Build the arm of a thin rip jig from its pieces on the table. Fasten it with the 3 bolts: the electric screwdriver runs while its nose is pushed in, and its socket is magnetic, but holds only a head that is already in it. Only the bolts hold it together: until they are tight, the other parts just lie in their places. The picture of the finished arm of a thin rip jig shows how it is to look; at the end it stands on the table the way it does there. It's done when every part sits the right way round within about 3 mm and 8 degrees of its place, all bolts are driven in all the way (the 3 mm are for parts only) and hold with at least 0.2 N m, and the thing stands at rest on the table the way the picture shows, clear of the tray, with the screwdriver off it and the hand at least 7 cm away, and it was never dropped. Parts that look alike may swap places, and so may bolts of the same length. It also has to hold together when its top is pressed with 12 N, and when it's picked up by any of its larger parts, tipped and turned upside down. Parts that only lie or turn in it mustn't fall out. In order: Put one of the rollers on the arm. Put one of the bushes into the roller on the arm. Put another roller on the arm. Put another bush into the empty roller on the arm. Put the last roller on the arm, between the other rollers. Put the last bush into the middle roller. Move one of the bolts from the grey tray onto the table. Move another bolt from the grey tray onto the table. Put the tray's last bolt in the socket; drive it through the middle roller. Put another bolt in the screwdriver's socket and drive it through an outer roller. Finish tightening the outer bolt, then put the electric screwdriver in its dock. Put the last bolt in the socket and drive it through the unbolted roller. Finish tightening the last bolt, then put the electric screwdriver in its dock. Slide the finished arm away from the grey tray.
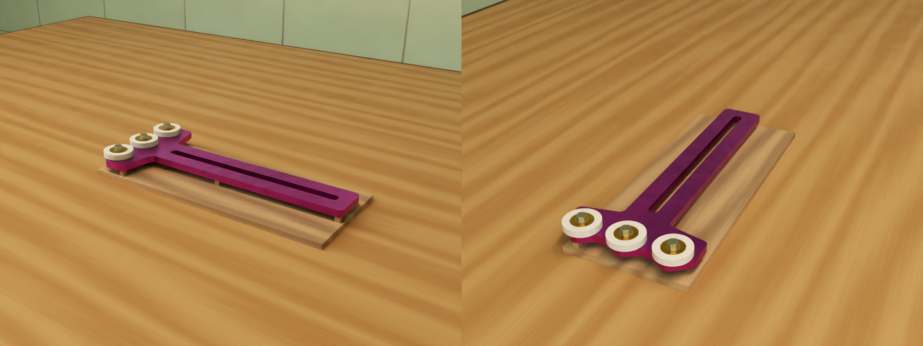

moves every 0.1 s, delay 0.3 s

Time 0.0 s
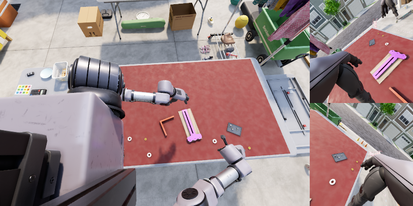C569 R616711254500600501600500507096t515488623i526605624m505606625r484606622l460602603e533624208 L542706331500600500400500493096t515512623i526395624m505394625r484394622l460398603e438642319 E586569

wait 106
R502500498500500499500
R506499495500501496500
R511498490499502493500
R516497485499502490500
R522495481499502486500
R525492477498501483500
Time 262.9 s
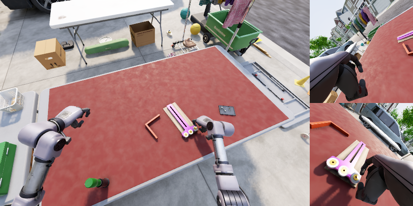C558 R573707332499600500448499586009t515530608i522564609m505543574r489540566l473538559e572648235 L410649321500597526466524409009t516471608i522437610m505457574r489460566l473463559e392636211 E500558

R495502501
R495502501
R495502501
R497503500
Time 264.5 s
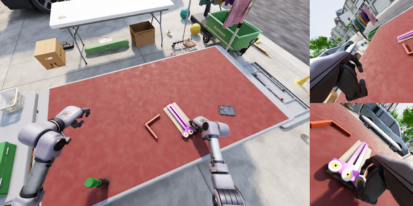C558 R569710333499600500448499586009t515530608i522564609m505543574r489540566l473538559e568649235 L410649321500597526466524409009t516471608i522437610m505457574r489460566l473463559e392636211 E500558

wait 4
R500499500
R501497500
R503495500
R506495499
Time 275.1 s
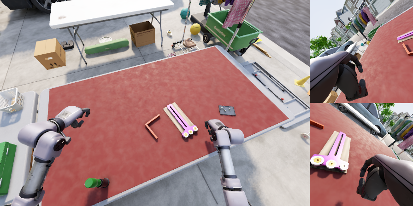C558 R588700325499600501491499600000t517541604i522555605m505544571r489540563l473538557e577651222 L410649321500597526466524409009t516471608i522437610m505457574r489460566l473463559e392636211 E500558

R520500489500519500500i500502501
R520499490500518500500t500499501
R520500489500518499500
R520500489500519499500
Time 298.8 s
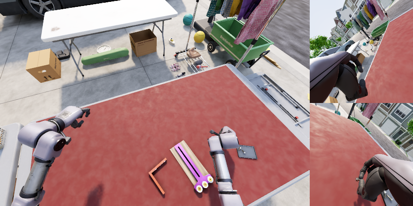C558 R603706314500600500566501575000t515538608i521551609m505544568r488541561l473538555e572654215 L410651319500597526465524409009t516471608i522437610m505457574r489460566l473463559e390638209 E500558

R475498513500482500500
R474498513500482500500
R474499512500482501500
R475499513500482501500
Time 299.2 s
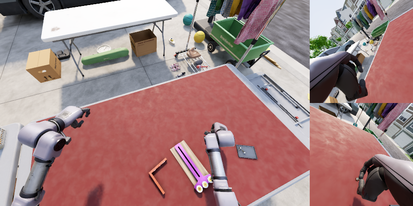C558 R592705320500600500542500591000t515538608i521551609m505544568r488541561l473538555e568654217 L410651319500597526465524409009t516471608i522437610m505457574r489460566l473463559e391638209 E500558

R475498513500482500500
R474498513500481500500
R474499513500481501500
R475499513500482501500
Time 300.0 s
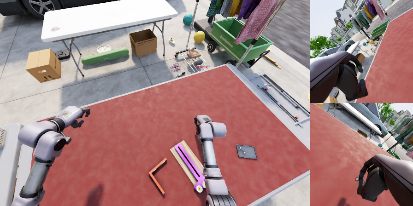C558 R569704331500600499488501599000t515538608i521551609m505544568r488541561l473538555e560652228 L410651319500597526465524409009t516471608i522437610m505457574r489460566l473463559e391638209 E500558

R483498508500488500500
R485499507500490500500
R489499506500492501500t501504499i500495498
R494499504500495500500i500495497l500500499
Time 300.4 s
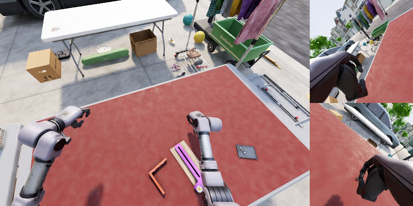C558 R560704336500600500464500593000t516538608i521551609m505544568r488541561l473538555e557650234 L410651319500597526465524409009t516471608i522437610m505457574r489460566l473463559e391638209 E500558

R497500501500498500500t501505498i500494496m500500499r500500499l500501499
R498500500500499500500t501506498m500501498
Rr500500498l500501499
Ri499494496
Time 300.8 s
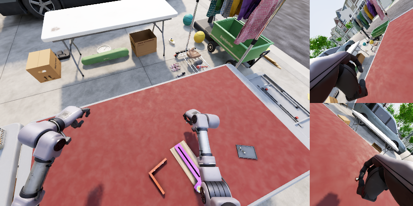C558 R555703338500600500455500589000t516538608i521551610m505544568r488541561l473538555e556648239 L410651319500597526465524409009t516471608i522437610m505457574r489460566l473463559e390638209 E500558

Rm500500499l500500499
Rt502506497
Ri500493495
Rt502507497i500492495m500500499r500501499l500500499
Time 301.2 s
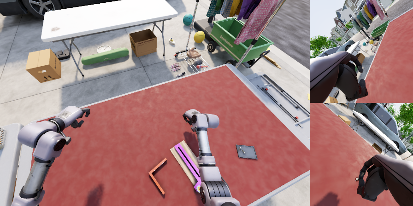C558 R555703338500600500454500589000t515538608i521551610m505544566r488541559l472539554e555648239 L410651319500597526465524409009t516471608i522437610m505457574r489460566l473463559e390638209 E500558

Rt502508496
Ri499491494m500500499r500501499l500501499
Rt502509496m500500498r500500499l500501499
Rr500500499
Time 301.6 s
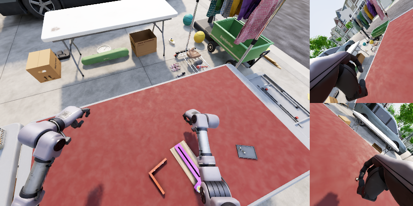C558 R555703338500600500454500589000t515538608i521551610m505544565r488542558l472539553e556648239 L410651319500597526465524409009t516471608i522437610m505457574r489460566l473463559e390638209 E500558

Rt502508496r500500499l500500499
Rt502504498i500494496
Rt502503499i500495497m500500502r500499501l500499501
Rm500500503r500499503l500499503
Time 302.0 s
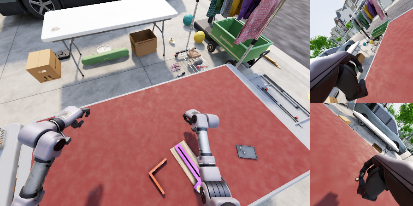C558 R555703338500600500454500589000t515539608i521550610m505544563r488542557l472540552e556648239 L410651319500597526465524409009t516471608i522437610m505457574r489460566l473463559e390638209 E500558

Rm500500504 B503504506
Rr500500502 B511514520
Rt502504498 B518523534
Rt502505498i500494496 B520527539
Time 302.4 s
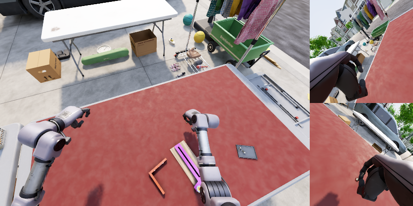C558 R555703338500600500454500589000t515538609i521551610m505544565r488541558l473539553e556648239 L409651319500597526466524409009t516471608i522437610m505457574r489460566l473463559e390638209 E500558

B516521530
Rt502506497i500493495m500500499r500500499l500500499
Rt502507497m500500498
Rt502508496i499492494r500500498
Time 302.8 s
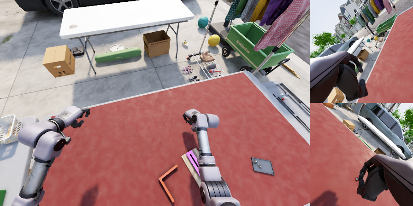C558 R551700342499600500453500588000t515538609i521551610m505544567r488542560l473539554e556645241 L406647321500597526467525409009t516471608i522437610m505457574r489460566l473463559e391635211 E500558

Ri499491494m500500498r500501498l500501499
Ri499491493m500500498l500501498
Rt502509496r500501499
Rm500501498r500500499
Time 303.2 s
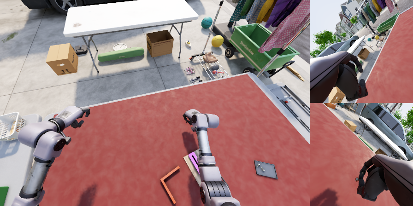C558 R553708338500600500455500589000t515538608i521550610m505544566r488542558l473539553e552653240 L407656320500597526465524409009t516471608i522437610m505457574r489460566l473463559e387643211 E500558

Rt502506497i499493495
Rt502503499i500495497m500500501r500500501l500500501
Rm500499503r500499502l500499502
Rm500499504r500499503l500499503
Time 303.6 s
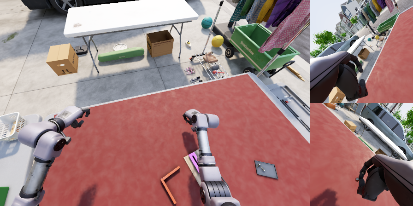C558 R552708339500600500455500589000t515539608i521550610m505545563r488543557l472540551e552653239 L407656320500597526465524409009t516471608i522437610m505457574r489460566l473463559e387643211 E500558

hold
Rt502504498i500495496m500500502r500499502
Rt502505498i500494496r500500501
Rt502506497i500494495
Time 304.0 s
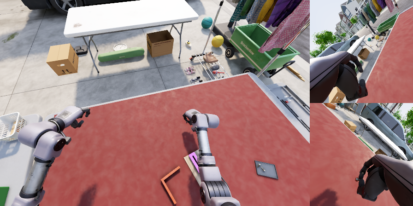C558 R552708339500600500455500589000t515538609i521551610m505544566r488542559l473539554e552653239 L407655320500597526465524409009t516471608i522437610m505457574r489460566l473463559e387643210 E500558

Ri499493495m500500499r500501499l500500499
Rt502507497m500500498r500501498
Ri499492494l500500498
Rt502508496i499491494m500500498r500500498l500501498
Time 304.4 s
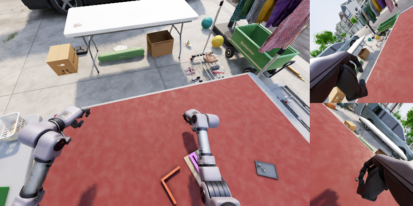C558 R552708339500600500455500589000t515538608i521551610m505544568r488541560l473539554e552653239 L407656320500597526465524409009t516471608i522437610m505457574r489460566l473463559e387643210 E500558

Rt502509496i499491493m500500498r500500498
R500502500m500501498l500501499
R500506500m500501498r500501499
R500511500t503506497i500493495
R500517500t502503499i499495497m500499501r500500501l500499501
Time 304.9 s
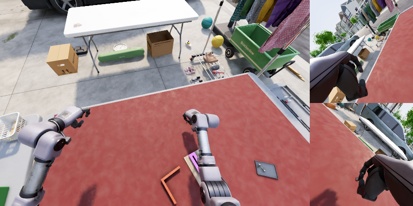C558 R552708339500600500455500589000t515538608i521550610m505544565r488542557l472540552e552653239 L407656320500597526465524409009t516471608i522437610m505457574r489460566l473463559e387643210 E500558

R499520500m500499503r500499503l500499502
R499520501m500499504
R499518501t502504498i500494496r500499502l500499502
R500514500t502505497
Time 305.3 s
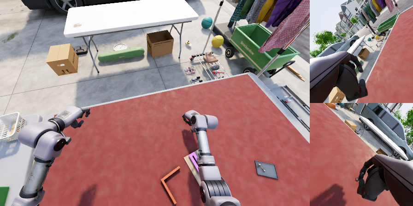C558 R552713339500600500455500589000t515538608i521550610m505545563r488543557l472540552e552652240 L407655320500597526465524409009t516471608i522437610m505457574r489460566l473463559e387643210 E500558

R500509499t502506497i499493495
R500507500m500500499r500500499l500501499
R500506501t502507496i499492494m500500498
R500504500t502508497r500501498l500501498
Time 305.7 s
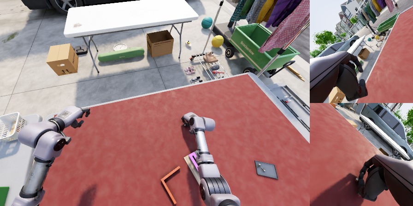C558 R552720339499600500455500589000t515538609i521550610m505544567r488542559l473539554e552651242 L407655320500597526465524409009t516471608i522437610m505457574r489460566l473463559e387643210 E500558

R500503499t502506498
Rt503507497m500501499
hold
hold
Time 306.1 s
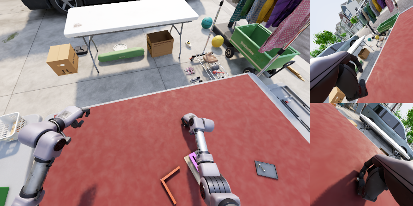C558 R552723339500600500455500589000t515538608i521550610m505544566r488542558l472540553e552651243 L407655320500597526465524409009t516471608i522437610m505457574r489460566l473463559e387643210 E500558

hold
Rt503508497i499491493m500500499r500500499
Rl500500499
Ri499490493m500500499
Rt502506498i499493495
Rt501502500i500498499
Rt500499500i500501500m500500501l500500501
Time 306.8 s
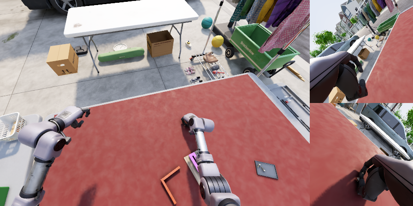C558 R552723339500600500455500589000t515538608i521550610m505545564r488542557l472540552e552651243 L407656320500597526465524409009t516471608i522437610m505457574r489460566l473463559e387643210 E500558

hold
Rt500498500i500501500
Ri500501500
Rt500496500i500504500
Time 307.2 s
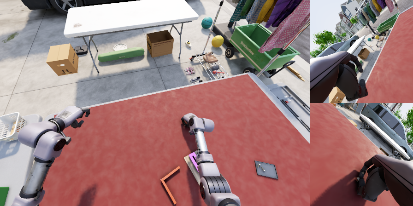C558 R552723339500600500455500589000t515538608i521551610m505545564r488542557l472540552e552651243 L407656320500597526465524409009t516471608i522437610m505457574r489460566l473463559e387643210 E500558

Rt501492501i501510500m500499503r500499503l500499502
Rt501492501i501512500m500499505r500499505l500499504
Rt501493501i501511500m500499507r500499505l500498505
Rt500495501m500500506r500499505l500499504
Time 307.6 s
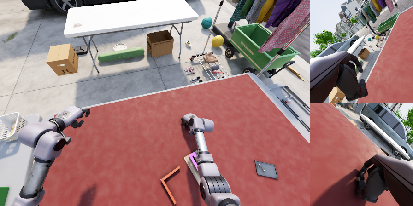C558 R552723339500600500455500589000t515535608i521554609m505545565r488542557l472540552e552651243 L407655320500597526465524409009t516471608i522437610m505457574r489460566l473463559e387643210 E500558

Rt500501501i500499501m500500505r500499505l500499504
Rt500504499i500496499m500500502r500499503l500500502
Rt501512496i499490496m500500498r500500499l500500499
Rt502517493i499486492r500500497
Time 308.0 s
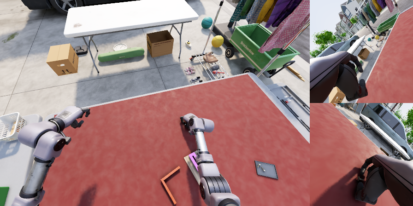C558 R552723339500600500455500589012t516528608i523566609m505544572r489541563l473538558e552651243 L407655320500597526465524409009t516471608i522437610m505457574r489460566l473463559e387643210 E500558

Rt502516493i499487493m500500497r500500497l500500497
Rt501509497i499493497m500500497r500500497
Rt501504499i500498501m500500497r500500497l500500498
Rt500498502i500501503m500500497l500500498
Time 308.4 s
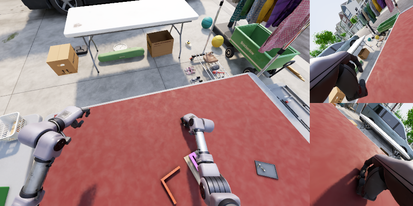C558 R552723339500600500455500589000t516540605i522555605m505544571r489540563l473538558e552651243 L407655320500597526465524409009t516471608i522437610m505457574r489460566l473463559e387643210 E500558

Rt499491504i500506504m500500497r500501497l500500498
Rm500500497l500501498
Rt499495503i500505505m500500507r500500507l500500505
Rt500496501i501505503m500500506r500498507l500499505
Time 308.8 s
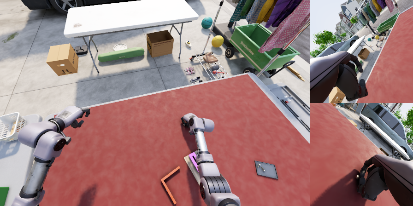C558 R552723339500600500455500589000t516541605i522553605m505544568r489540560l473538555e552651243 L407656320500597526465524409009t516471608i522437610m505457574r489460566l473463559e387643210 E500558

Ri500503501m500500506r500499506l500500505
Rt500496501m500500503r500500502
Ri500502501m500500502
hold
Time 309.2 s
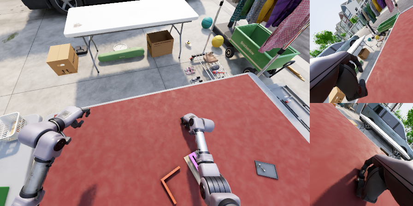C558 R552723339500600500455500589003t516534608i522559609m505544572r489540565l473537559e552651243 L407655320500597526465524409009t516471608i522437610m505457574r489460566l473463559e387643210 E500558

Rt500498501
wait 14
Rt499499500i500502500
Rt499499501
hold
hold
R500501500
Rt501503499i500498499m500500499l500500499
Rt501505498i500495498m500500497r500500497l500500497
Rt501507497i499493497
Rm500500497r500500497l500500497
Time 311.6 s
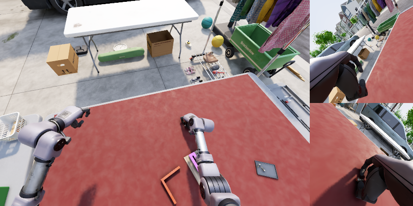C558 R552723339500600500455500589007t515531608i522563609m505544574r489540566l473538560e552651243 L407656320500597526465524409009t516471608i522437610m505457574r489460566l473463559e387643210 E500558

Rt499496502i500503502m500500502r500500502l500500502
Rm500500503r500500503
hold
Rt500497501
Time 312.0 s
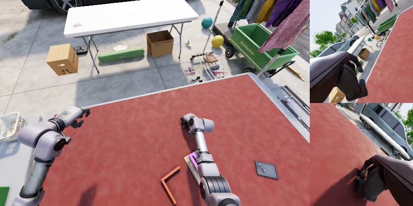C558 R552723339500600500455500589000t516538606i522556607m505544571r489540563l473538556e552651243 L407655320500597526465524409009t516471608i522437610m505457574r489460566l473463559e387643210 E500558

Ri500501501
Rt500498501
Ri500501501
hold
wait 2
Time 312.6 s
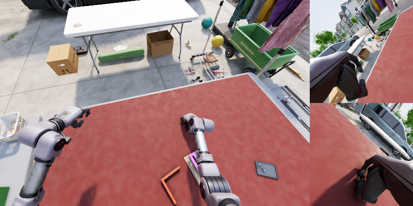C558 R552723339500600500455500589006t516532608i522561610m505544574r489540566l473538559e552651243 L407655320500597526465524409009t516471608i522437610m505457574r489460566l473463559e387643210 E500558

hold
hold
Rt500498501i500502501
hold
hold
Ri500501500
Ri500501500
hold
hold
hold
hold
hold
hold
Rt499499501
hold
hold
Ri500500501
hold
Ri500499500
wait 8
Rt500498500i500501500
R500500499t500494501i500505500
R500498499t500492501i501507500
R500495500t500493501
R500491500501501500500t500497500i500502500
R501489500501502500500t500501499i500499500
